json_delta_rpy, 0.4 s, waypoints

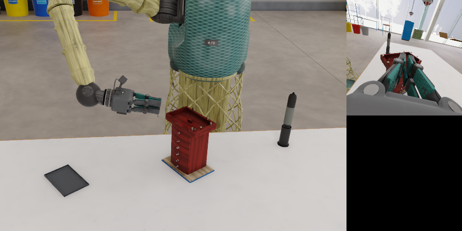R 676 -202 253, -5 99 -15, 100 4 -7, 6. Base. Camera 1823 -93 854, -87 -4 -49, -6 100 3

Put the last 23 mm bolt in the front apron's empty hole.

{"arm": {"position": {"x": -20.4, "y": 33.0, "z": 7.8}, "rotation": {"roll": 3.8, "pitch": 0.3, "yaw": 6.7}, "grip": 0.03}, "base": {"forward": -0.1, "left": 0.0, "turn_left": 0.0}}
